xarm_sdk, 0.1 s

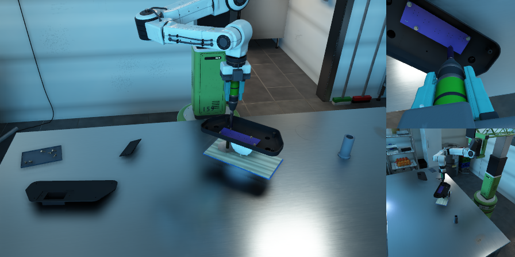R 681 -60 266, 0 0 -100, -1 -100 0, 35. Base. Camera 1739 -351 844, -83 12 -55, 14 99 0
arm.set_servo_cartesian([681.5, -60.4, 266.1, -180.0, -0.3, -0.5])
arm.set_gripper_position(321)
base.move(0.0, 0.0, 0.0)

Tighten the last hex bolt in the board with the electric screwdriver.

arm.set_servo_cartesian([680.5, -61.3, 265.7, -180.0, -0.3, -0.5])
arm.set_gripper_position(4)
base.move(0.0, 0.2, 0.0)
